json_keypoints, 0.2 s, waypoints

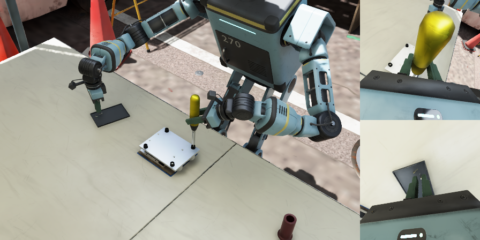R 602 -373 41, -1 1 -100, -42 -91 0, 11. L 513 75 193, 30 -81 -51, -94 -34 0, 35. Base. Camera 1340 746 1136, -56 -49 -67, -66 75 0
{"right": {"points": [602.4, -373.8, 161.3, 608.2, -359.0, 41.3, 595.3, -387.0, 41.2]}, "left": {"points": [477.1, 171.5, 254.6, 487.3, 65.2, 193.4, 538.5, 84.1, 193.6]}, "base": [0.0, 0.0, 0.000]}

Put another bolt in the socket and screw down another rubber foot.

{"right": {"points": [602.4, -373.9, 161.2, 608.1, -359.1, 41.3, 595.2, -387.0, 41.2]}, "left": {"points": [478.4, 171.4, 247.7, 493.0, 66.8, 186.2, 535.5, 82.6, 186.3]}, "base": [0.0, 0.3, 0.000]}
